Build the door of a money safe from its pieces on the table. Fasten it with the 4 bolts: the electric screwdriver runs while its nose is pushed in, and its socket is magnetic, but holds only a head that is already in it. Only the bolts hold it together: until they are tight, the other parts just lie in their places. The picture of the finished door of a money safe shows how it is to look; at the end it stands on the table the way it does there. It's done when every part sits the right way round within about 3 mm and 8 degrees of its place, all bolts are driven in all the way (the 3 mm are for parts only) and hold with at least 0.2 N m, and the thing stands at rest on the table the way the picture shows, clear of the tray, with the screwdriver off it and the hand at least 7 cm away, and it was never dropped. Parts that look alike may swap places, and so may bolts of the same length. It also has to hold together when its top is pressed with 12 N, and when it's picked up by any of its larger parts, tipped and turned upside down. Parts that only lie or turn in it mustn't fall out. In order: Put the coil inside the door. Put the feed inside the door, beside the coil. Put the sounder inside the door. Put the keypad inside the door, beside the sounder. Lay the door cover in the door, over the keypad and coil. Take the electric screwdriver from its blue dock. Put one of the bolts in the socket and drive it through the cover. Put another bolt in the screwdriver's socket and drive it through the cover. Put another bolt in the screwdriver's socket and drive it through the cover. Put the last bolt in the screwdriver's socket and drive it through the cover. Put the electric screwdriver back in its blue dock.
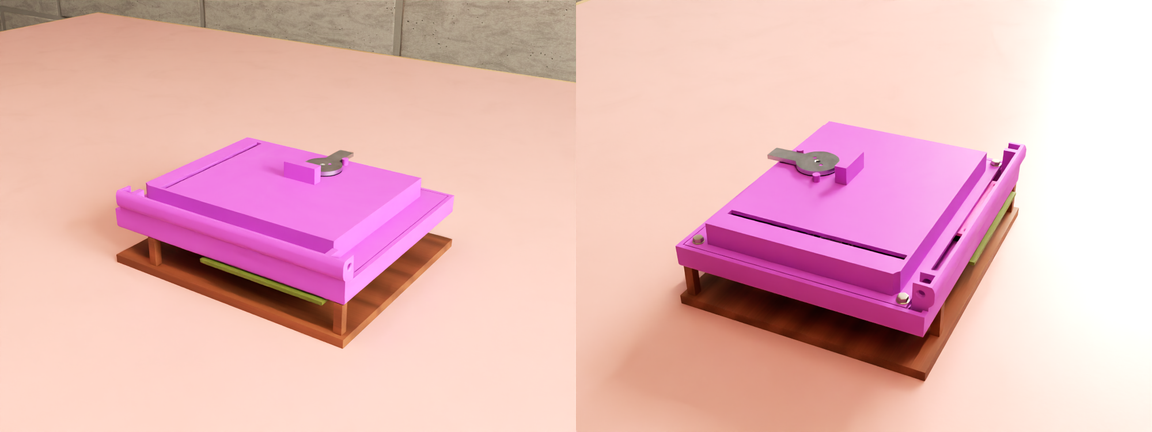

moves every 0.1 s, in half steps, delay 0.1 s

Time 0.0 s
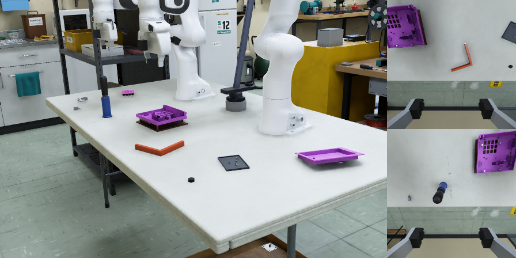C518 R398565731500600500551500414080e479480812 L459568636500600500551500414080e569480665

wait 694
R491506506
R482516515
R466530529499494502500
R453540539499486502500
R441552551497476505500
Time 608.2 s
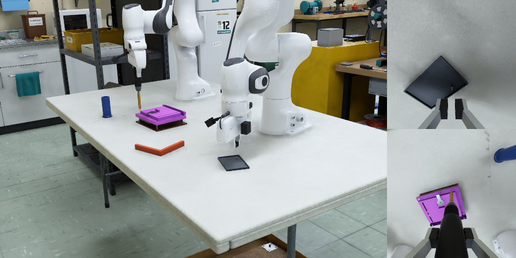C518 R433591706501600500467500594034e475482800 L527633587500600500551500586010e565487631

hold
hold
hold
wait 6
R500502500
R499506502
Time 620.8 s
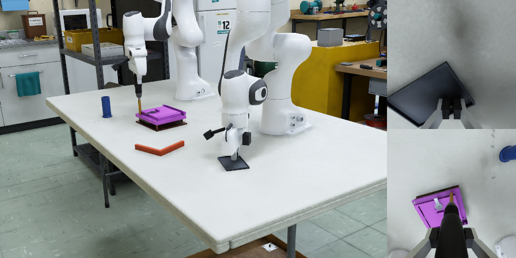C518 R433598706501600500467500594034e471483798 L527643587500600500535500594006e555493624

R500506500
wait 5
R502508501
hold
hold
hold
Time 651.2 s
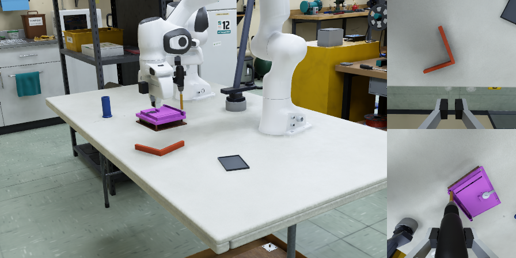C518 R479590695500600501400500503034e483482799 L460600604500600501552501414010e550485650

hold
hold
hold
hold
hold
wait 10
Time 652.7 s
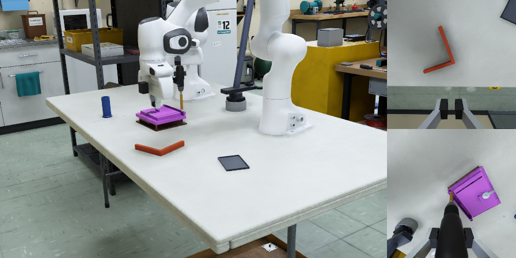C518 R479590695500600501400500503034e483482799 L460600604500600501552501414010e550485650

hold
hold
hold
hold
hold
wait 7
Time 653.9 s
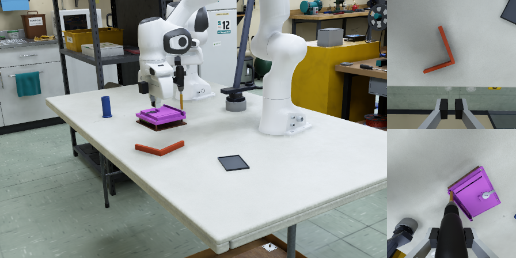C518 R479590695500600501400500503034e483482799 L460600604500600501552501414010e550485650

hold
hold
hold
hold
hold
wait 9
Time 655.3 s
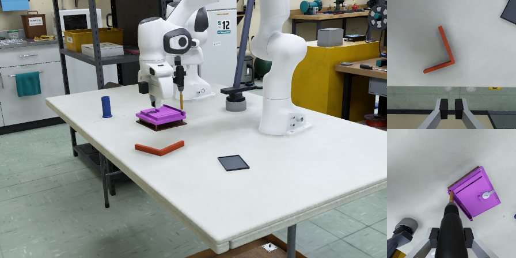C518 R479590695500600501400500503034e483482799 L460600604500600501552501414010e550485650

hold
hold
hold
hold
hold
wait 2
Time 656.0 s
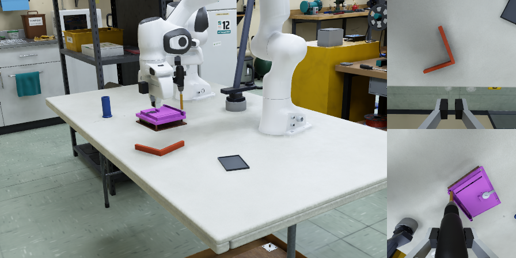C518 R479590695500600501400500503034e483482799 L460600604500600501552501414010e550485650

hold
hold
hold
hold
hold
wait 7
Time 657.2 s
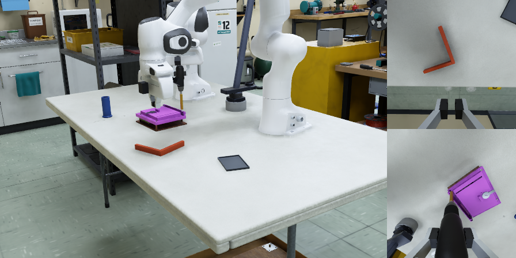C518 R479590695500600501400500503034e483482799 L460600604500600501552501414010e550485650

hold
hold
hold
hold
hold
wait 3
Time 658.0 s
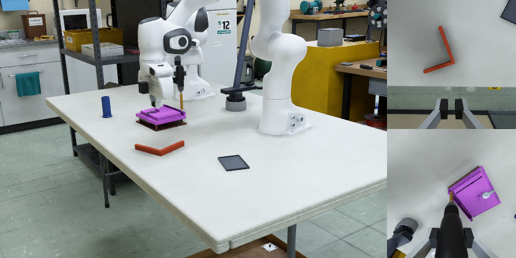C518 R479590695500600501400500503034e483482799 L460600604500600501552501414010e550485650

hold
hold
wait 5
R501502498
R499506497
R499510497
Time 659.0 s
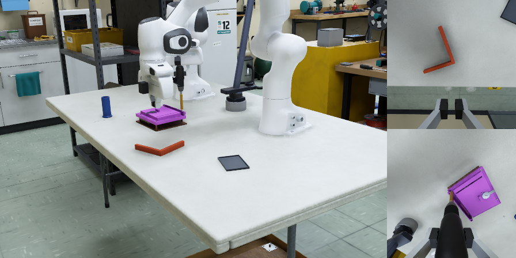C518 R479591695500600501400500503034e483482799 L460600604500600501552501414010e550485650

R500510500
R500510500
R500510500
R500510500
R500506500
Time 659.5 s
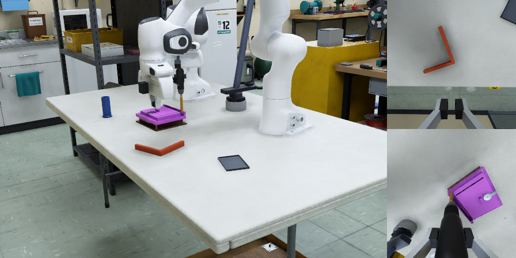C518 R479594695500600501400500503034e482483797 L460600604500600501552501414010e550485650

R499504502
R498502503
R498502503
R499502502
R499502502
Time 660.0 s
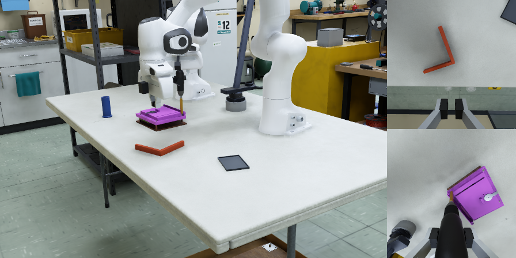C518 R479595695500600501400500503034e481483796 L460600604500600501552501414010e550485650

hold
hold
R498498499
R499498497
R501498498501500503500
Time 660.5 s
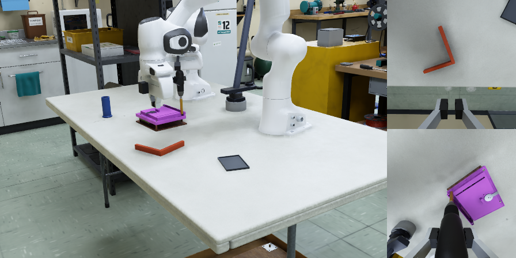C518 R479596695501600501400501503034e481483796 L460600604500600501552501414010e550485650

R503498499
hold
R500500500
R499502502
R499506502
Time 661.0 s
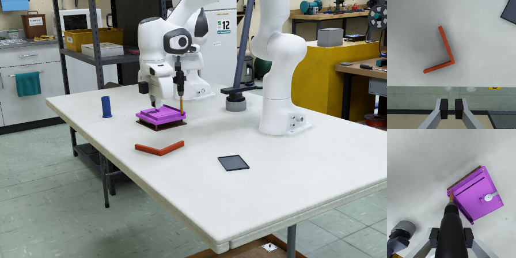C518 R479596695500600502400500503034e481483796 L460600604500600501552501414010e550485650

R499506502
R500504500
hold
hold
hold
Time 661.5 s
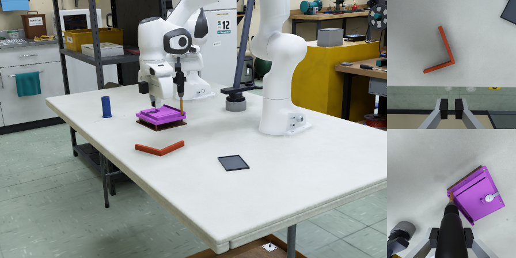C518 R479597695500600501400500503034e481483795 L460600604500600501552501414010e550485650

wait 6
R498504499
R498506499
R499508502
R499508502
R499508502
hold
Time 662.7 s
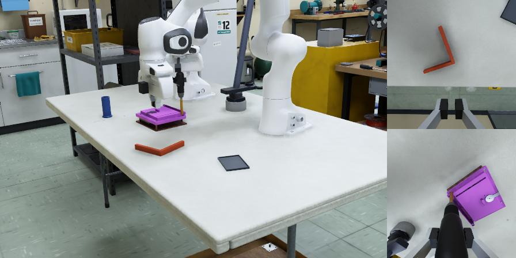C518 R479597695500600501400500503034e481483795 L460600604500600501552501414010e550485650

R499508502
hold
R500508500
hold
hold
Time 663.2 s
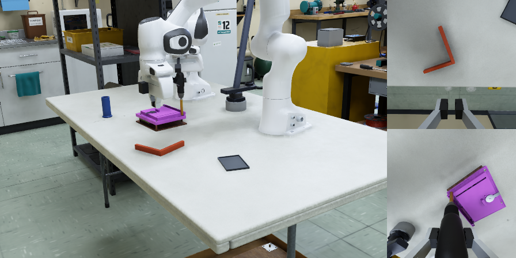C518 R479598695500600502400500503034e480483795 L460600604500600501552501414010e550485650

hold
hold
R497506501
hold
hold
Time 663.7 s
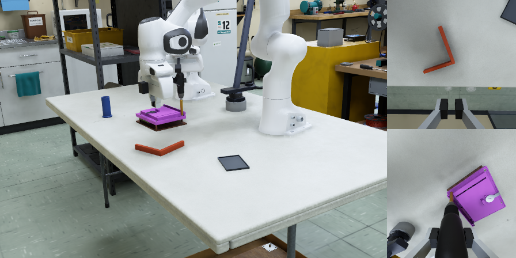C518 R479598695500600502400500503034e480483794 L460600604500600501552501414010e550485650

R499506502
hold
R499508502
hold
hold
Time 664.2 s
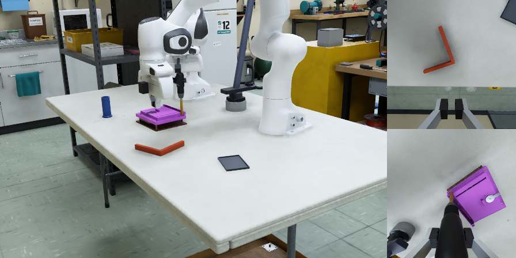C518 R479598695500600502400500503034e480483794 L460600604500600501552501414010e550485650

hold
hold
hold
hold
hold
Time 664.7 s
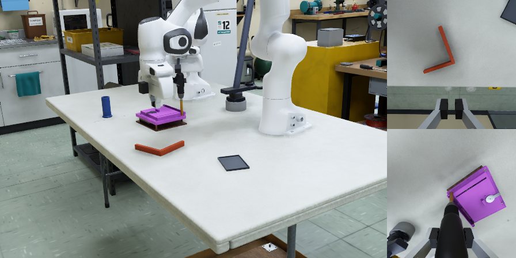C518 R479598695500600502400500503034e480483794 L460600604500600501552501414010e550485650

hold
hold
hold
hold
hold
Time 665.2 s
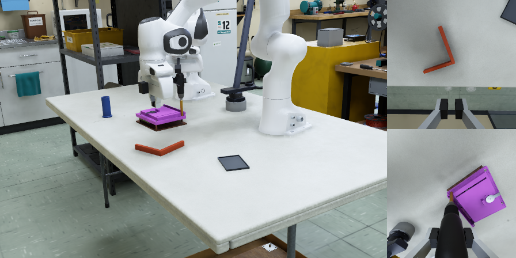C518 R479598695500600502400500503034e480483794 L460600604500600501552501414010e550485650

R497506501
R497508501
hold
hold
R499506502
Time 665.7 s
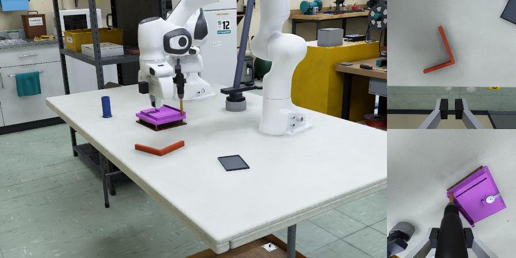C518 R479598695500600502400500502034e480484794 L460600604500600501552501414010e550485650

hold
hold
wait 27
R500504500
R500500500
R500498500
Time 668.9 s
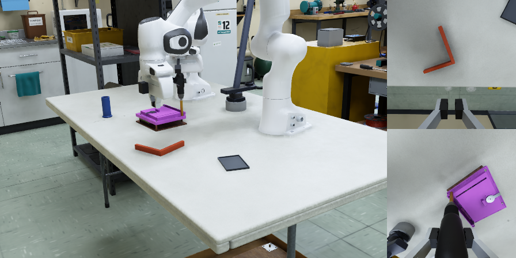C518 R479598695500600502400500503034e480483794 L460600604500600501552501414010e550485650

R500498500
R501500498501500503500
R501500494505500503500
R506500487510500506500
R508500484512500507500
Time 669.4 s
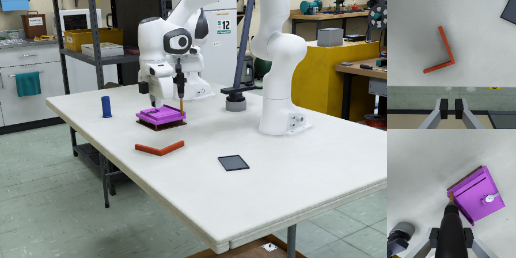C518 R480598695499600503400499503034e480484794 L461600604500600501552501414010e550485650

R507500481514500508500
R506500478516500508500
R509500477516500508500
R511502478515500509500
R510502480512500507500
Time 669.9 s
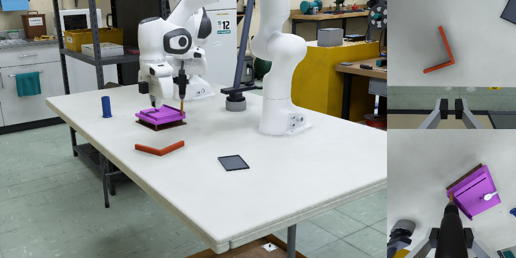C518 R482598690492598518400491503034e475488784 L460600604500600501552501414010e550485650

R509504482510498506500
R506504487508498502500
R505500491505500503500
R504494493
R503486495
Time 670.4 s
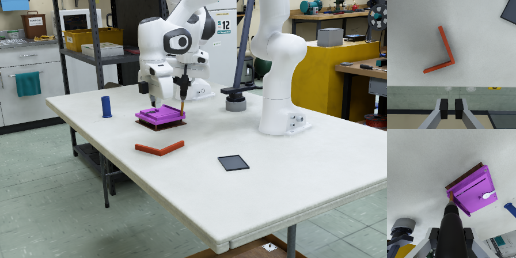C518 R484599686487595528401486501034e473493776 L461600604500600501552501414010e550485650

R502472497
R500456500
R494436506498508499500
R481426512497518498500
R456428522497528498500
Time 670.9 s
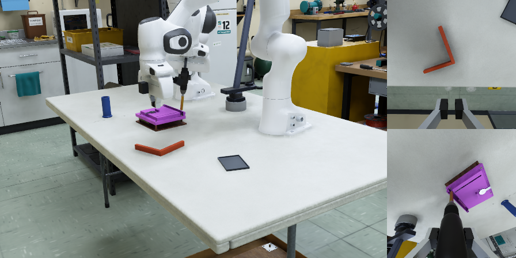C518 R484590686487595527401486504034e475490780 L460600604500600501552501414010e550485650

R433444534495536497500
R416468545495540497500
R412486549494542499500
R407498553493544500500
R406498555491546499500
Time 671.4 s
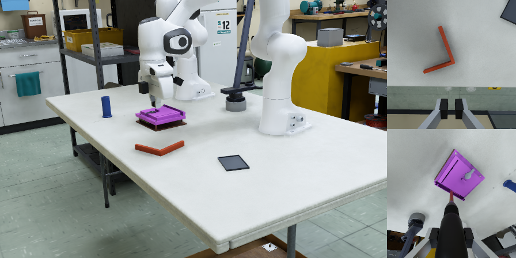C518 R466578695498597524407489535034e478484794 L461600604500600501552501414010e550485650

R406500555491546499500
R406500555492548502500
R408500554491548504500
R408498554491548504500
R409500553492548505500
